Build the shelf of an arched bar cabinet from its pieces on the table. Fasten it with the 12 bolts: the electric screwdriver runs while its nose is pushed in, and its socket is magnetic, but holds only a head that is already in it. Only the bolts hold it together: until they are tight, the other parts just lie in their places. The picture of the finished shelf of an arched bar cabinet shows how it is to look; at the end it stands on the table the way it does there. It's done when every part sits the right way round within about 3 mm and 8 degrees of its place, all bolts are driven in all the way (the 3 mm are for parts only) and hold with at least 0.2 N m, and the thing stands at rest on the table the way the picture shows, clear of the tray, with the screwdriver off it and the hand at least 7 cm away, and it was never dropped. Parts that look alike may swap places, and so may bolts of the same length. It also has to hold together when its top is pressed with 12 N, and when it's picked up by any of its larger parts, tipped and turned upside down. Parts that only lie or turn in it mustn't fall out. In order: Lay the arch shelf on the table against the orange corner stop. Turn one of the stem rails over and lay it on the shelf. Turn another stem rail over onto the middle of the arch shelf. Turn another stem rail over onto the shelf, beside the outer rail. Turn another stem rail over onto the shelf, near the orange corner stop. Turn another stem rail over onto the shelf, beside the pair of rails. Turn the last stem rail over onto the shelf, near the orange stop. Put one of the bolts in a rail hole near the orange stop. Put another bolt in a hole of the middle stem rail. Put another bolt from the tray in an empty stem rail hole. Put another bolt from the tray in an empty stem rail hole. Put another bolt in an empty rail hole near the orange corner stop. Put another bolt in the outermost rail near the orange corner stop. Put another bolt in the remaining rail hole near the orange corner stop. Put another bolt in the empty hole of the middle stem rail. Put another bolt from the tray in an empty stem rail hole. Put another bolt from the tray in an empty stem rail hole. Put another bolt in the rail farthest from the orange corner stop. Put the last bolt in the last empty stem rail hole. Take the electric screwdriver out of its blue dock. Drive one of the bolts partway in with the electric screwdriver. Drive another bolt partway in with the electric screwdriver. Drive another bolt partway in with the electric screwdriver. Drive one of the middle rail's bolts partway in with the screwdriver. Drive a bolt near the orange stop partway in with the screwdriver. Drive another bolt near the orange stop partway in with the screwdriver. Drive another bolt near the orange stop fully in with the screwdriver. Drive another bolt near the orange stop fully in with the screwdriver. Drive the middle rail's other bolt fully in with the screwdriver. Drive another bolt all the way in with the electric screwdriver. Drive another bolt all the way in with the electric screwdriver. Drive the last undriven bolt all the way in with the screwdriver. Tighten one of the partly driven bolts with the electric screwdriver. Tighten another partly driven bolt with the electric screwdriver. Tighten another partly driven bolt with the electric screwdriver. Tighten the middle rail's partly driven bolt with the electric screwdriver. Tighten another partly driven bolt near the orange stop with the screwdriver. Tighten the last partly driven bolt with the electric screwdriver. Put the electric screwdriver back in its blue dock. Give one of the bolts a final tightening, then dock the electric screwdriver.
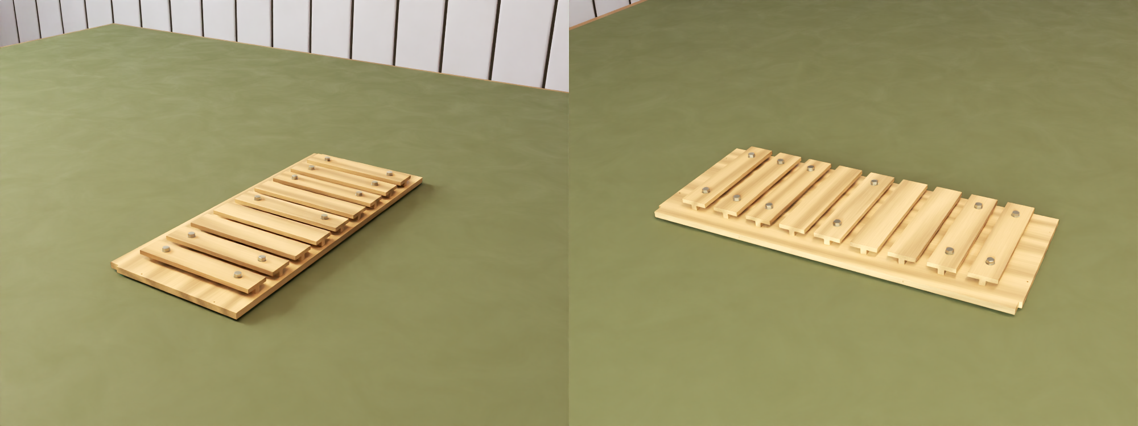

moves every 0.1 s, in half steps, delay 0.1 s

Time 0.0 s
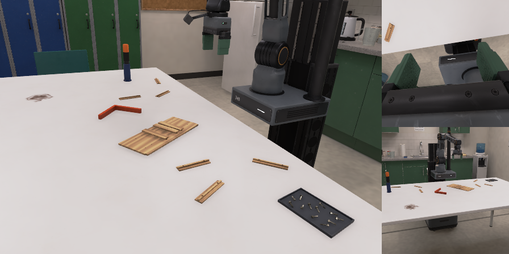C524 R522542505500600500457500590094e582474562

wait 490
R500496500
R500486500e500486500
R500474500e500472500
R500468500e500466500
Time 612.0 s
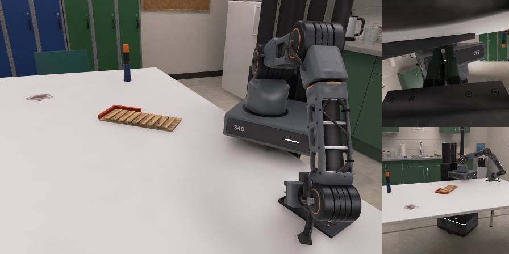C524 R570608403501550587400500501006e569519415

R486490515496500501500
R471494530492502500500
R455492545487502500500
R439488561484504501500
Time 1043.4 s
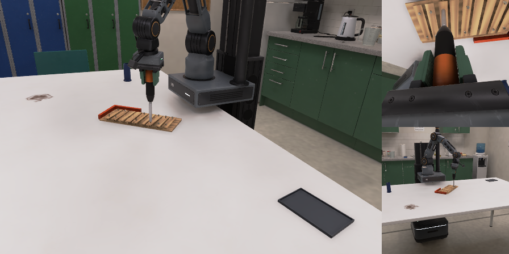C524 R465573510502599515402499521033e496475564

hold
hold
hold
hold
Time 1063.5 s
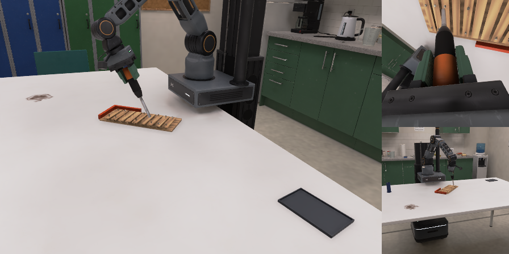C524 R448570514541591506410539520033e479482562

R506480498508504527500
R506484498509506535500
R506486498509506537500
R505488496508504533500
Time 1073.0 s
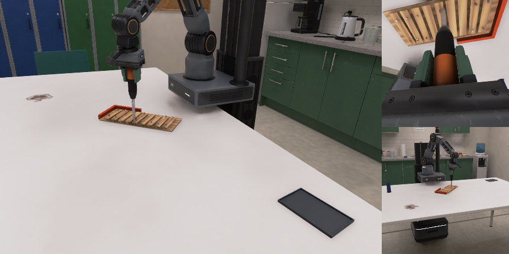C524 R448572515504599515404500528033e489477564

R504498499
R504498501
hold
hold
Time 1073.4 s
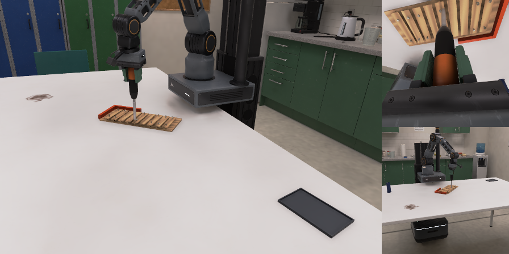C524 R449572515504599515404500528033e489477564

R498496499
R496494499
R498490501
R499484498
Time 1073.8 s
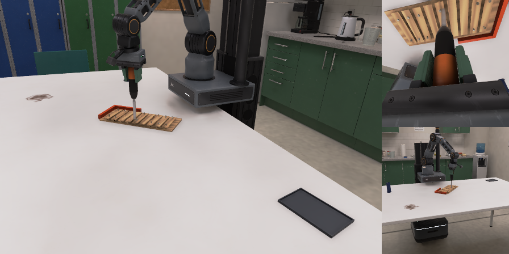C524 R448571514504599515404500528033e489477565

R505478494
R508476493
R508480493
R506486494
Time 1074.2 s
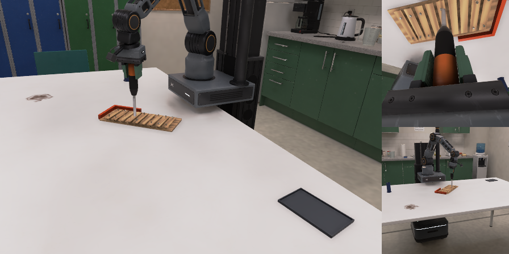C524 R449567513504599515404500528033e491476566

R503492497
hold
hold
hold
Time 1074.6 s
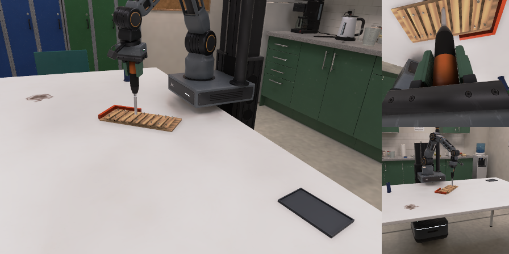C524 R450566513504599515404500528033e491476566

hold
hold
hold
hold
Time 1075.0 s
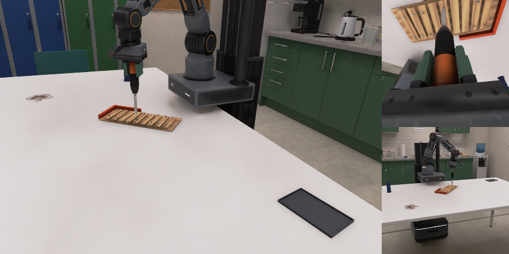C524 R450566513504599515404500528033e491476566

hold
hold
hold
hold
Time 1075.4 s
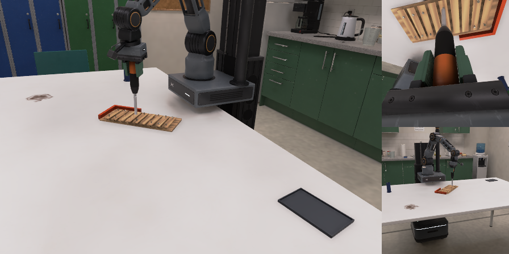C524 R450566513504599515404500528033e491476566

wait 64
R500500500500502500500
R500504500502508501500
R502508499502514501500
R502508501502516499500
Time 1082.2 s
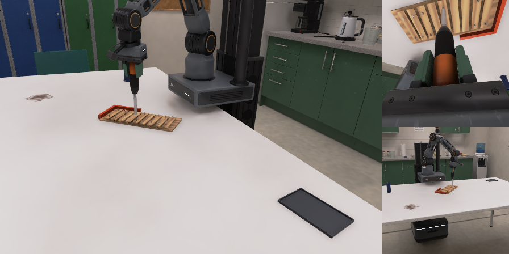C524 R450567513504599516406499533033e491476565

R502508501502518499500
R502508501502518501500
R502510499502514501500
R502510499
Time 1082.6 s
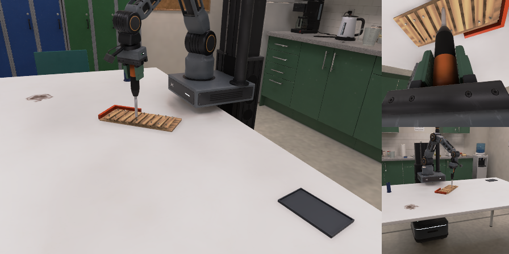C524 R451570513506598517411498545033e490477564

R500508500
hold
R500500500
R500500500
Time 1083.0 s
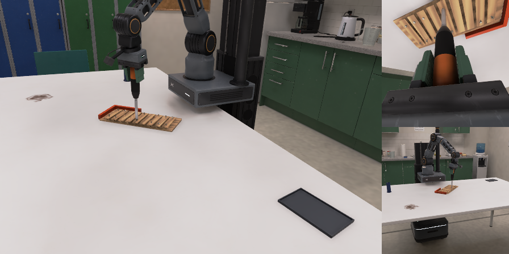C524 R451571513506598517411498545033e489478563

hold
R500500500
R500500500
R500500500
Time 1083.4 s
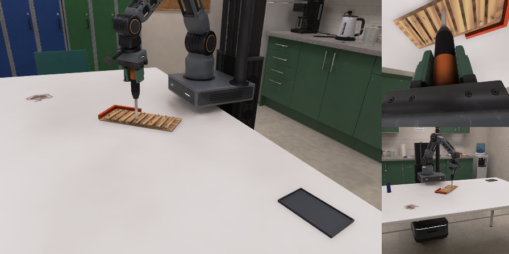C524 R451571513506598517411498545033e489478563

R500500500
R500502500
hold
hold
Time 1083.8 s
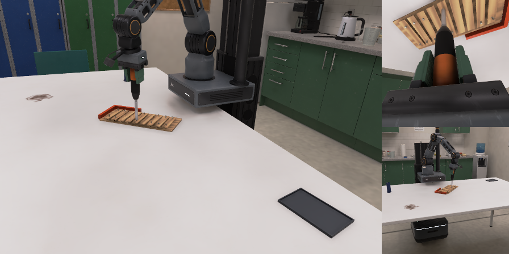C524 R451572513506598517411498545033e489478563

hold
hold
hold
hold
